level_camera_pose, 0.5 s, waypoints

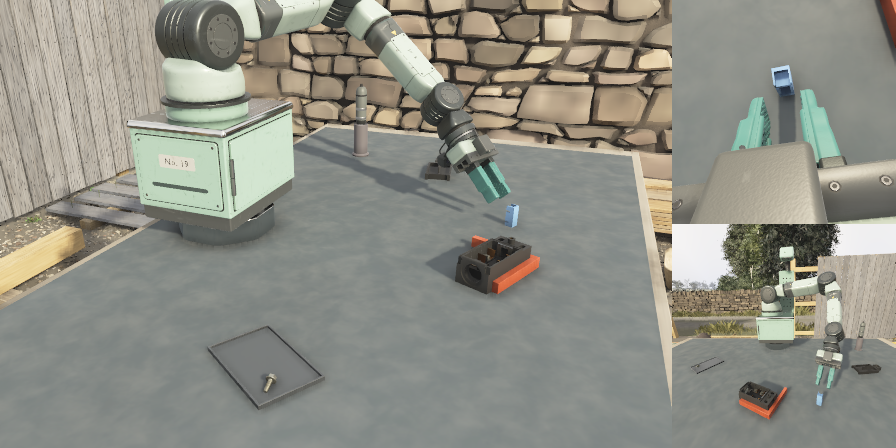R 327 417 1116, 46 71 -53, -75 0 -66, 30. Camera 476, 0 40 92, 100 1 0
R582604529546571447425500434030

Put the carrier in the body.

R585614525546571446424500435030
